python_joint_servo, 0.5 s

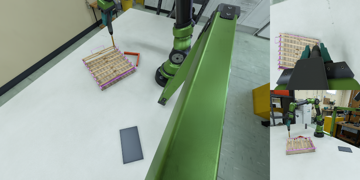R joints -1 17 -8 91 -14 63 -21, 487 -42 231, 32 -3 -95, -5 -100 1, 35. Camera 12 444 528, 23 -41 -88, -87 -49 0
arm.servo_j([-0.026, 0.293, -0.142, 1.589, -0.237, 1.095, -0.373])
arm.gripper.move(0.035)

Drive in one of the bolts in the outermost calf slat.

arm.servo_j([0.029, 0.276, -0.113, 1.622, -0.183, 1.082, -0.546])
arm.gripper.move(0.000)
